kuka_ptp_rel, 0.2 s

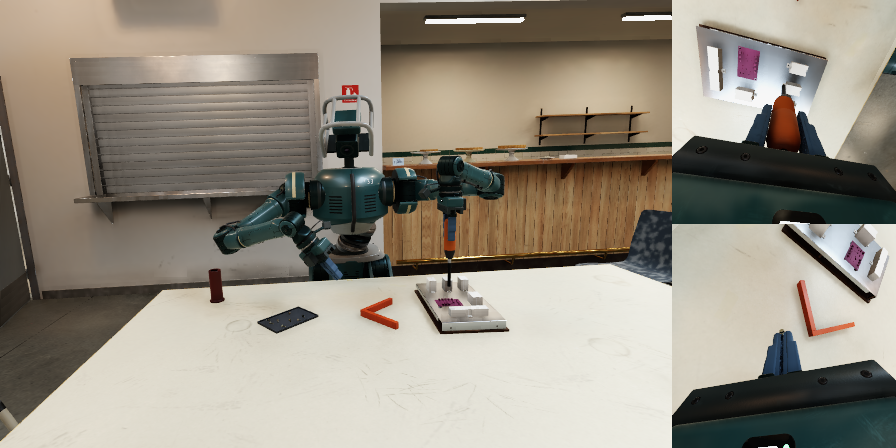R joints 55 46 -55 111 -88 74 -79, 425 -85 102, 0 62 -79, 72 55 42, 2. L joints 95 56 -77 107 -82 105 -41, 429 260 210, 0 0 -100, -100 5 0, 34. Torso joints 297. Base. Camera 1565 -147 467, -98 6 -18, 6 100 -4

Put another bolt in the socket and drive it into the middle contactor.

R: PTP_REL {A1 -5.15, A2 -3.62, A3 1.55, A4 -0.64, A5 1.87, A6 -9.17, A7 9.51}
R: GRIP(0.0)
L: PTP_REL {A1 5.75, A2 -1.37, A3 -2.01, A4 -2.21, A5 3.53, A6 1.87, A7 0.12}
L: GRIP(0.4)
SET_torso({t1 -0.9})
